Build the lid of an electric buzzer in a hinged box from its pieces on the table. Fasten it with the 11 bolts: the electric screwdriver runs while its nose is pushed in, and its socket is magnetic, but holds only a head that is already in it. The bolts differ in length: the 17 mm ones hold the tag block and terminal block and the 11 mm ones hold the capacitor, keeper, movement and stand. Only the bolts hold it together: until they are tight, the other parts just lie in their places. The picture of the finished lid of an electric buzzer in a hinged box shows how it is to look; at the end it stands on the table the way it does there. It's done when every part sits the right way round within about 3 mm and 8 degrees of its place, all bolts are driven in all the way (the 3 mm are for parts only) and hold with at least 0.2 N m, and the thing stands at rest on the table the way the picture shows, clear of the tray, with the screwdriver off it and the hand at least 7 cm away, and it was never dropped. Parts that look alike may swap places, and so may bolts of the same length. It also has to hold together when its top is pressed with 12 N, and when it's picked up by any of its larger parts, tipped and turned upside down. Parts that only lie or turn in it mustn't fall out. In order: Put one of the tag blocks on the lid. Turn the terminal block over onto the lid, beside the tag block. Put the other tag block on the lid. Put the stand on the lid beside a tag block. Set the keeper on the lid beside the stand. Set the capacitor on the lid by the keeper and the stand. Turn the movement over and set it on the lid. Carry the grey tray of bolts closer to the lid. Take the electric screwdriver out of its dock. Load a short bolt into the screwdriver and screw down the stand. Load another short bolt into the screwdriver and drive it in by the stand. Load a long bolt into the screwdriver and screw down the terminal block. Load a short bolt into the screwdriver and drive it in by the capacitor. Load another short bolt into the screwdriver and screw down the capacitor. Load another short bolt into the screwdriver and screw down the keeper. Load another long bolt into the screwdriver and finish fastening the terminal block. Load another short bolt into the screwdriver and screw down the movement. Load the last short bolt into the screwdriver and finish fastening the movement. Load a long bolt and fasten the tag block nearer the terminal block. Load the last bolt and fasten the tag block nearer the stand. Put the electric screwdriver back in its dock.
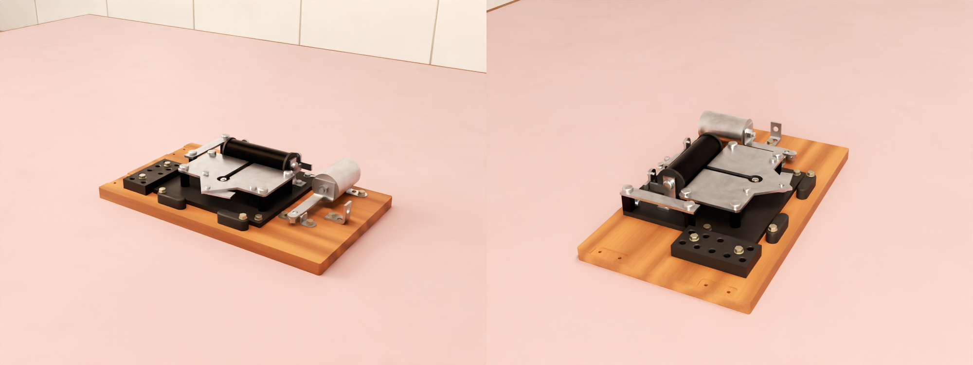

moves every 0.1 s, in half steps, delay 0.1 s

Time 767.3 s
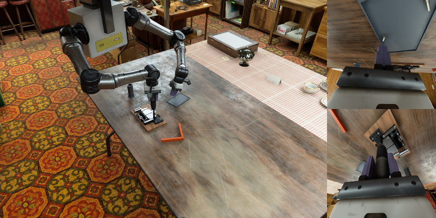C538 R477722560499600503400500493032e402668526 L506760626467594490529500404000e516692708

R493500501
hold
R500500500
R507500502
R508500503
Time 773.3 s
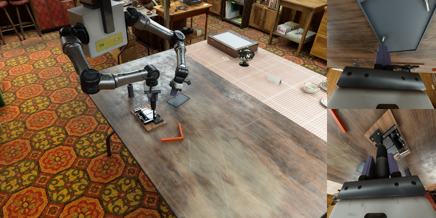C538 R477723561500600502400500493032e402668527 L506760626467594490529500404000e516692708

hold
hold
hold
hold
R499512501 L499502501
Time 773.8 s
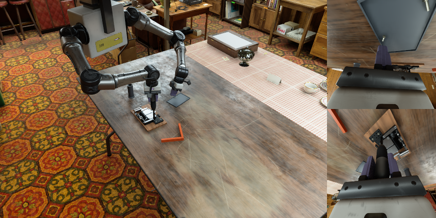C538 R477723561500600503400500493032e402669527 L506760626467594490529500404000e516692708

L499512501
L499522501
R499512501 L501522501
L504516502
L510510499
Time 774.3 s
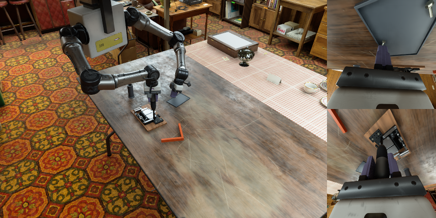C538 R477723561500600502400500493032e402669527 L507764626467594490529500404000e515693707

L513504496
L517502495
L517502498
L518502499
L516498499500500500514
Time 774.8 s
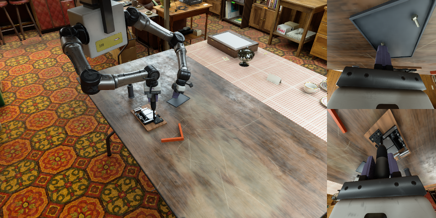C538 R477724561500600502400500493032e402669527 L510765625467594490529500404000e515693706

L507490499500500500510
R499510501 L500480500
L499478501
L499482501
R499510501 L499490501
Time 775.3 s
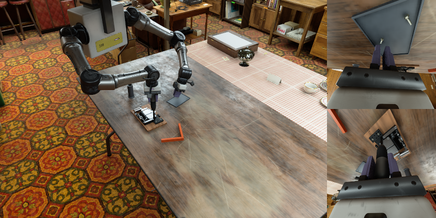C538 R477724561500600502400500493032e402669527 L512761625467594490529500404010e516692706

hold
hold
R500512500
hold
hold
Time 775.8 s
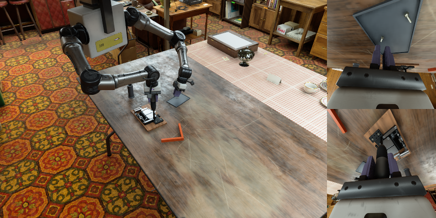C538 R477724560500600503400500493032e402669527 L512760625467594490529500404010e517691706

hold
R499510501
hold
R499510501
hold
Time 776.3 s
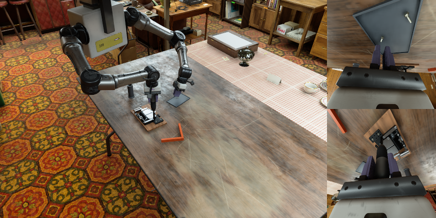C538 R477724561500600502400500493032e402669527 L512760625467594490529500404010e517691706

hold
hold
R500512500500502500500
hold
hold
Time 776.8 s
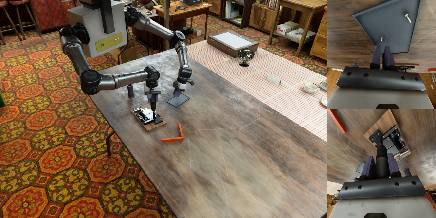C538 R477724561499600503400500493032e402669527 L512760625467594490529500404010e517691706

hold
hold
hold
hold
hold
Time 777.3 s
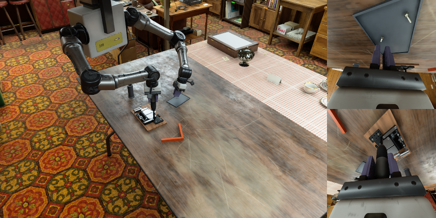C538 R477724561499600503400500493032e402669527 L512760625467594490529500404010e517691706

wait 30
L494510503500502500500
L490524504500504500500
L490530504500504500500
L496526504
L500516503501502499500
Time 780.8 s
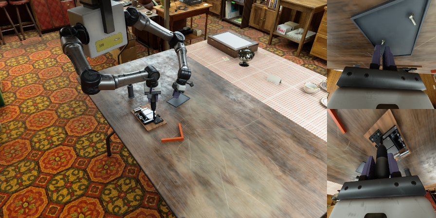C538 R477724561499600503400500493032e402669527 L510764625467594490527500404010e516693706

L500508503
L500504500
L499504501500500500490
hold
hold
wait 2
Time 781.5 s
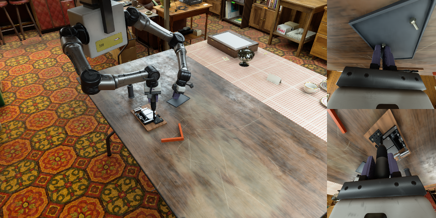C538 R477724561499600503400500493032e402669527 L511766625467594491527500404008e515694705

L499504501
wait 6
L499502501
L499484501
L497458500
L493442493490506490500
L486446485478512477500
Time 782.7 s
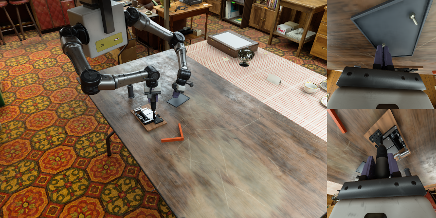C538 R477724561500600503400500493032e402669527 L510762625467594491527500404002e516692706

L479466478470518465500
L478486474469520458500
L475496471468520454500
L474494472470522451500
L474492472473522448500
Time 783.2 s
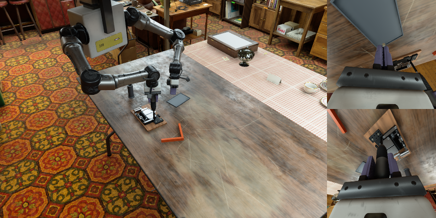C538 R477724561499600503400500493032e402669527 L506754619495595471507471405002e516691712

L475492471475520447500
L477492472478518444500
L478492474479518443500
L477492472483516441500
L477490475486512442500
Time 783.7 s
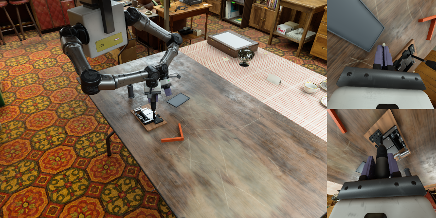C538 R477724561499600503400500493032e402669527 L500752612531580449472456415002e511699711

L477488475488510440500
L477488475491510440500
L479490478493506449500
L483492485494502462500
L490496493498502477500
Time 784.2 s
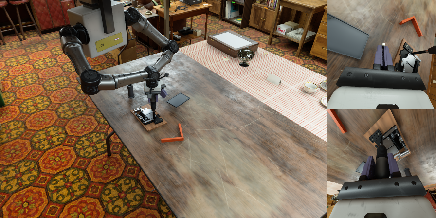C538 R477724561500600503400500493032e402669527 L494749605560551438445471422002e503709705

hold
hold
hold
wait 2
R499510501
hold
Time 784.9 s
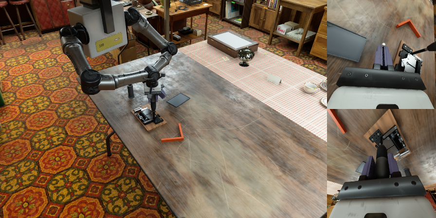C538 R477724561499600503400500493032e402669527 L493749604564544437441475423002e502711703

hold
hold
hold
hold
Re497516503
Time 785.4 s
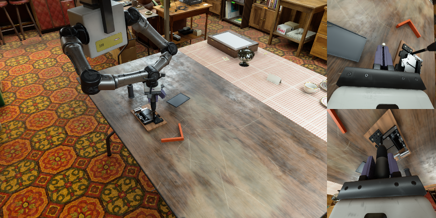C538 R477724561500600502400500493032e402669527 L493749604564544437441475423002e502711703

Le504498496
hold
hold
hold
hold
R499502501500494500500
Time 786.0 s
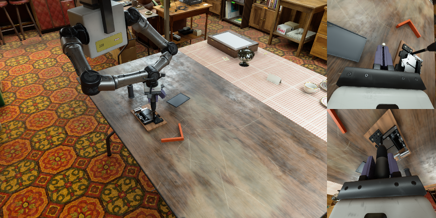C538 R477724561500600503400500493032e402670527 L493749604564544437441475423002e502710703

R499494501500492500500
R499484501500494500500
R499480501
R500480500
hold
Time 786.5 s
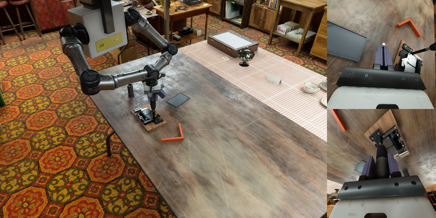C538 R477722561500600502401500489032e401669527 L493749604564544437441475423002e502711703

L500500500
hold
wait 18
R500494500
R500474500
R501450501
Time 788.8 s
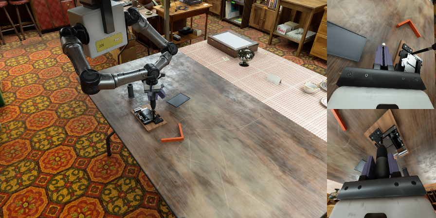C538 R477721561499600502401500489032e402669526 L493749604564544437441475423002e502711703

R501430501
R501420501
R501414501
R504418510
R517440539e531466512
